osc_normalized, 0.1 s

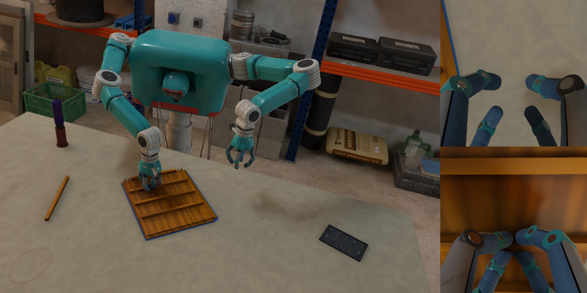R 512 15 24, -1 1 -100, -16 -99 -1, 7, tips 0 -10 121, 12 0 122, 0 10 121, -10 0 121. L 431 330 148, 0 0 -100, -99 16 0, 38, tips 0 25 123, 26 0 123, 0 -26 123, -26 0 123. Base. Camera 1563 343 915, -84 -7 -53, -15 98 12

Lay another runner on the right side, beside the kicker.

[0.000, 0.000, 0.000, 0.000, 0.000, 0.000, 0.47, 0.000, -0.027, 0.005, 0.032, 0.000, 0.011, 0.000, 0.038, 0.006, -0.038, 0.000, 0.007, 0.000, 0.000, 0.000, 0.000, 0.000, 0.000, 0.40, 0.000, 0.000, 0.000, 0.000, 0.000, 0.000, 0.000, 0.000, 0.000, 0.000, 0.000, 0.000, 0.000, 0.000, 0.000]
